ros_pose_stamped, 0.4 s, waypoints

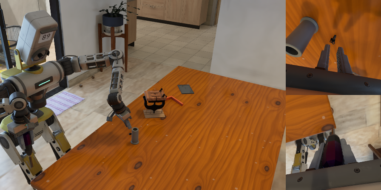R 303 -291 225, 1 0 -100, -5 -100 0, 32. L 467 250 66, 23 30 -92, -89 45 -7, 17. Base. Camera 1190 -887 993, -43 77 -47, 86 50 3
right_pose: {position: {x: 0.3031, y: -0.2913, z: 0.2247}, orientation: {x: -1.000, y: 0.025, z: -0.005, w: 0.001}}
right_gripper: {position: 0.0322}
left_pose: {position: {x: 0.4666, y: 0.2504, z: 0.0664}, orientation: {x: -0.518, y: 0.833, z: 0.070, w: 0.182}}
left_gripper: {position: 0.0170}
base: {forward: 0.0000, left: 0.0000, turn_left: 0.000}

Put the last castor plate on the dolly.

right_pose: {position: {x: 0.3026, y: -0.2912, z: 0.2253}, orientation: {x: -1.000, y: 0.025, z: -0.004, w: 0.002}}
right_gripper: {position: 0.0222}
left_pose: {position: {x: 0.4656, y: 0.2478, z: 0.0618}, orientation: {x: -0.435, y: 0.882, z: 0.076, w: 0.162}}
